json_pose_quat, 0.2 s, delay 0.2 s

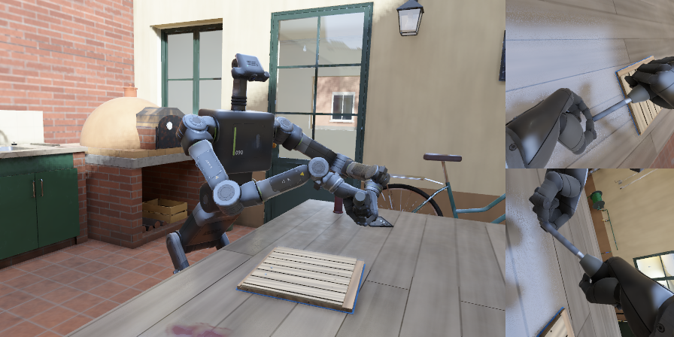R 600 69 868, 48 -14 -87, 50 85 14, 0, tips 36 63 103, 20 36 70, 6 34 70, -9 30 67, -21 29 66. L 486 169 841, -33 -86 -38, -72 -4 70, 0, tips 17 -39 106, 19 -51 108, 7 -45 63, -10 -43 56, -22 -42 51. Base. Camera 1284 -922 1198, -77 62 -14, 62 78 3
{"right": {"position": [0.600, 0.069, 0.868], "rotation": [0.256, 0.271, 0.928, 0.000], "gripper": 0.000, "thumb": [0.036, 0.063, 0.103], "index": [0.020, 0.036, 0.070], "middle": [0.006, 0.034, 0.070], "ring": [-0.009, 0.030, 0.067], "little": [-0.021, 0.029, 0.066]}, "left": {"position": [0.486, 0.169, 0.841], "rotation": [0.546, 0.715, -0.426, 0.098], "gripper": 0.000, "thumb": [0.017, -0.039, 0.106], "index": [0.019, -0.051, 0.108], "middle": [0.007, -0.045, 0.063], "ring": [-0.010, -0.043, 0.056], "little": [-0.022, -0.042, 0.051]}, "base": [0.000, 0.000, 0.000]}

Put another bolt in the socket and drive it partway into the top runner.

{"right": {"position": [0.604, 0.065, 0.877], "rotation": [0.259, 0.270, 0.927, -0.004], "thumb": [0.033, 0.068, 0.100], "index": [0.021, 0.046, 0.055], "middle": [0.005, 0.042, 0.057], "ring": [-0.010, 0.043, 0.051], "little": [-0.022, 0.040, 0.048]}, "left": {"position": [0.489, 0.165, 0.845], "rotation": [0.547, 0.714, -0.426, 0.099], "thumb": [0.020, -0.051, 0.098], "index": [0.022, -0.040, 0.101], "ring": [-0.010, -0.043, 0.055], "little": [-0.021, -0.041, 0.051]}}
